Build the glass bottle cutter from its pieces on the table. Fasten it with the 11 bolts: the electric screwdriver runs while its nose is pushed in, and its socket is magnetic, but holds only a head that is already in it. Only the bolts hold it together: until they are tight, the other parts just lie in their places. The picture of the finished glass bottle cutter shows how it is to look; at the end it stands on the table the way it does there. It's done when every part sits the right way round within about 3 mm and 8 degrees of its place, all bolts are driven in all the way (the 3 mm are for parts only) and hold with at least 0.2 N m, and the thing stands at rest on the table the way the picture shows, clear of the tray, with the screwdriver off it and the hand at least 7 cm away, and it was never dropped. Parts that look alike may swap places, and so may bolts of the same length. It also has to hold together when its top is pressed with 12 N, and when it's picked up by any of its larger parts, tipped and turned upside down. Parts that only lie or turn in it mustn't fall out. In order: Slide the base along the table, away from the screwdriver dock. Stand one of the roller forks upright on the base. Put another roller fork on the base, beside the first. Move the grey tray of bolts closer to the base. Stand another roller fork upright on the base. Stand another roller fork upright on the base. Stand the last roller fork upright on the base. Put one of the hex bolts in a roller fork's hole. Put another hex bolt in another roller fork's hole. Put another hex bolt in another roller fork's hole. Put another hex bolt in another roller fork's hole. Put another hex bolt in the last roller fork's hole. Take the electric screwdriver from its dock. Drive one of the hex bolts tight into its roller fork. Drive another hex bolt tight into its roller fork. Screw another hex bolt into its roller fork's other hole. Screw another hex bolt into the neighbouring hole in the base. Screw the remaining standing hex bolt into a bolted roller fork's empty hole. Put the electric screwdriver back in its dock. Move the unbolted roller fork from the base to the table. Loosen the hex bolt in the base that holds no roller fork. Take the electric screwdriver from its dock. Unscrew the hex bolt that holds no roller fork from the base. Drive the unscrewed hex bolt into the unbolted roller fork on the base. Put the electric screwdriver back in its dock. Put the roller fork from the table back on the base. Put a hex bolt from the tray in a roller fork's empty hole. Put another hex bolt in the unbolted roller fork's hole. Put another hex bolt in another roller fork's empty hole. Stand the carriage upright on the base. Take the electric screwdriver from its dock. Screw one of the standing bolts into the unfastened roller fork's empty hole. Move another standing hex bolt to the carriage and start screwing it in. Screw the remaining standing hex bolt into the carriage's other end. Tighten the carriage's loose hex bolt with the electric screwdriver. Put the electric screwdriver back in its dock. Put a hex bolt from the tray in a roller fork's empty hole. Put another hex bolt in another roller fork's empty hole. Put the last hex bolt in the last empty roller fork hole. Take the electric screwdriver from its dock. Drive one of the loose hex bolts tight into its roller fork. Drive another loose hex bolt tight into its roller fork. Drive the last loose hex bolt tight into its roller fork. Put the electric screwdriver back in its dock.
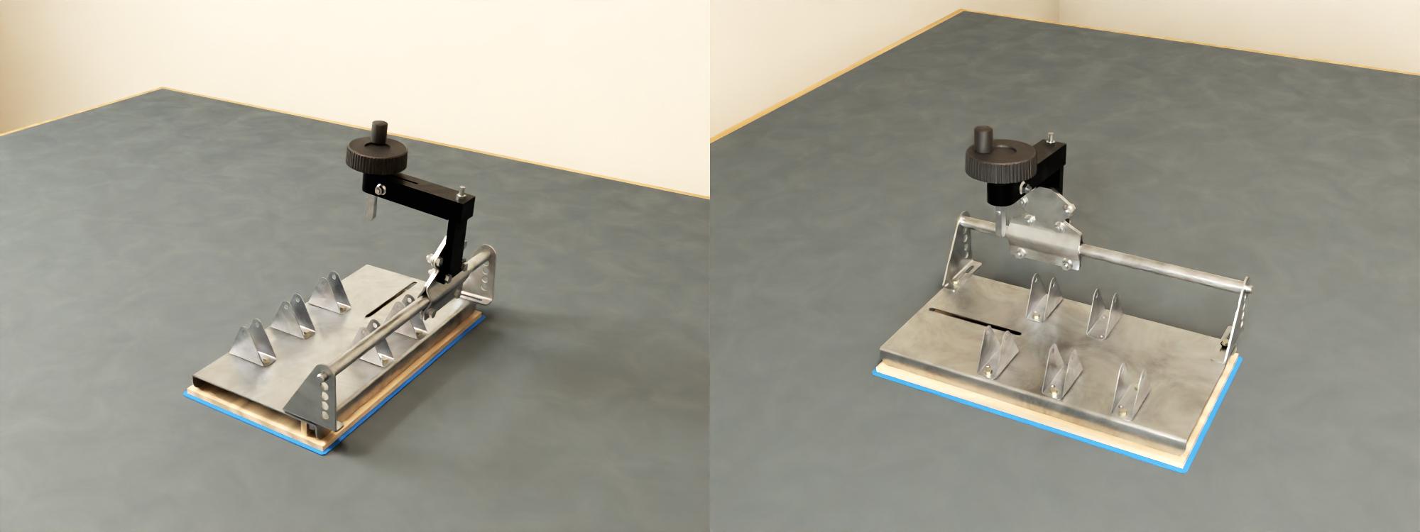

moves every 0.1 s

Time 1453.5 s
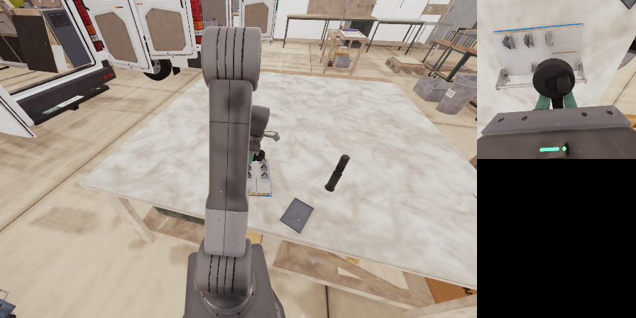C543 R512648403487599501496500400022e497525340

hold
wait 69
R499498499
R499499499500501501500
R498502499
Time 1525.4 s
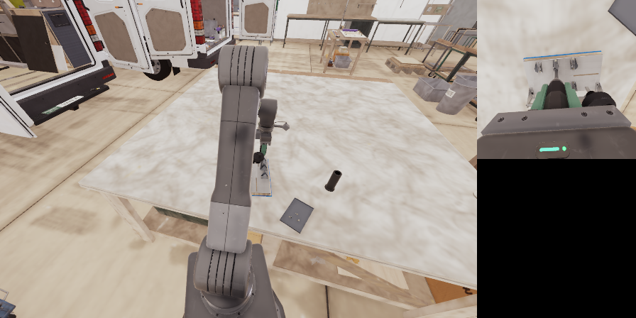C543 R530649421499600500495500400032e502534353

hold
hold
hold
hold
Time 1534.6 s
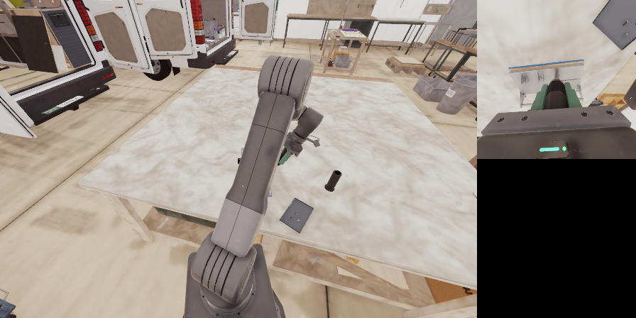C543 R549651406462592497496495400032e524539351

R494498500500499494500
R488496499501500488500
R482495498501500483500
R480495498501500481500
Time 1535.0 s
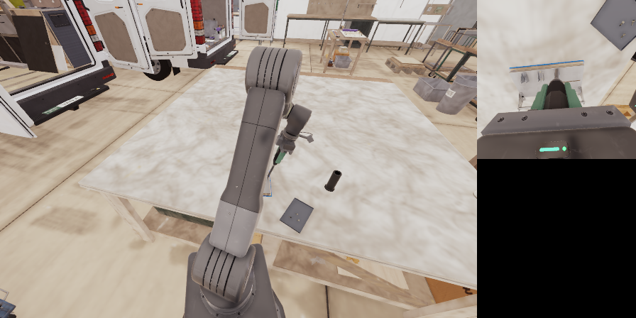C543 R543649406478598498495497400032e517534348

R480496498502500481500
R480498498502500483500
R485499498501500489500
hold
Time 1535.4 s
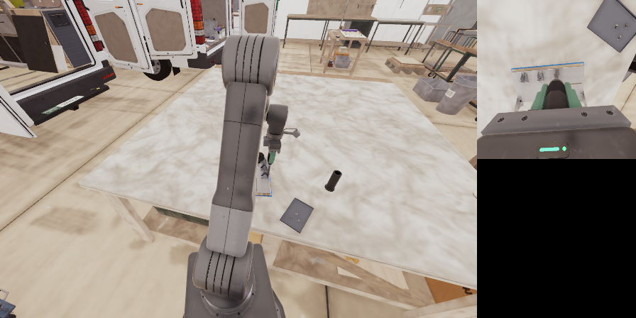C543 R537648406501600499495499400032e506529345

hold
hold
hold
hold
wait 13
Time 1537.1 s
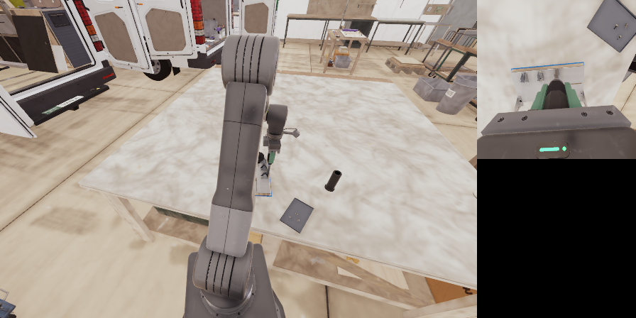C543 R537648406500600499495499400032e505529344

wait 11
R499499499
R500498499
R500497499
R500496499
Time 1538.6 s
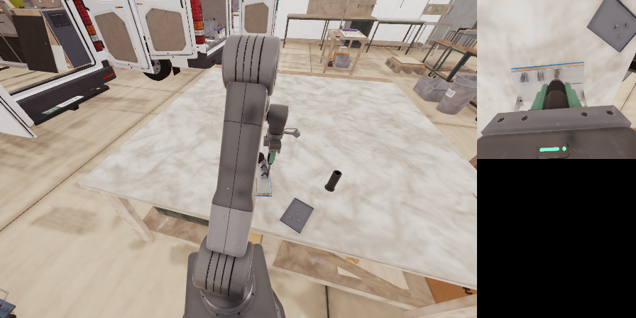C543 R537648406499600499495499400032e505529344

R499494498501500500500
R499493498
R499492499
R500491500
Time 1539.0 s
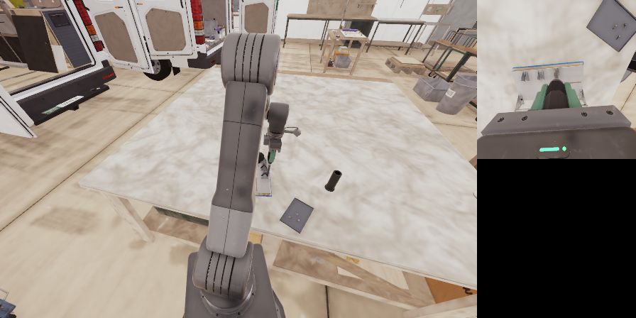C543 R537646406499600500495500400032e505528343

R500491498
R501492495
R503492488
R504491480
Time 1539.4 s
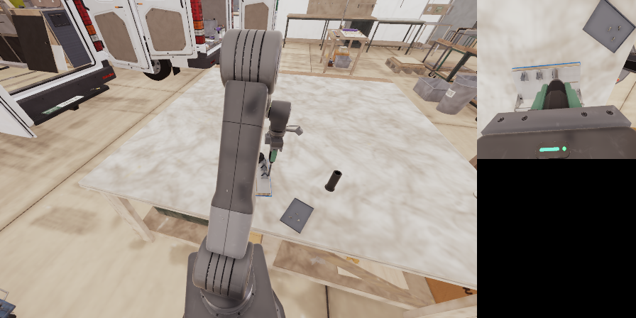C543 R538643404499600500495500400032e505526340

R507491470
R509493463
R509494460
R506494460
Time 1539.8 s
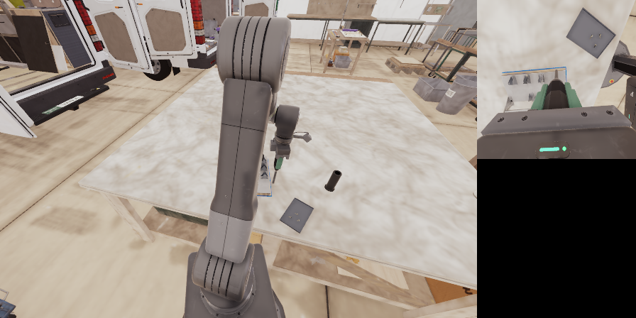C543 R542641388499600501495500400032e505521330

R500494462
R492494465
R481495473
R472496482
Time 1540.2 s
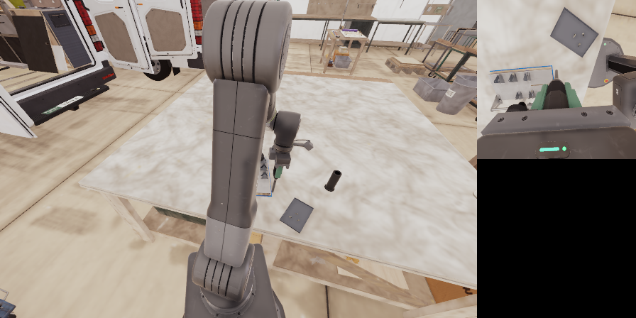C543 R538639376499600500495500400032e502516319

R467499495
R465501507
R465502518
R466503524
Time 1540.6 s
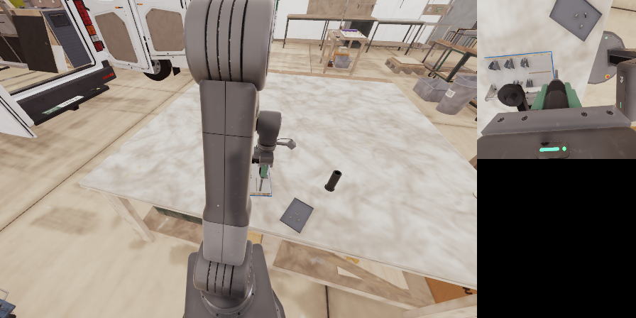C543 R524640378500600500495500400032e497515318

R468505524
R472505519
R479505512
R486505506
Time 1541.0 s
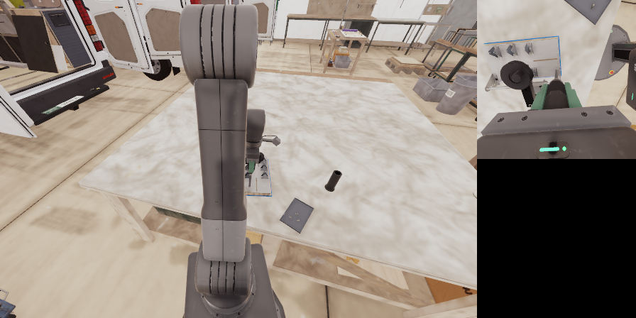C543 R513642386499600500495500400032e493517324

R492504500
R497502496
hold
R500499498
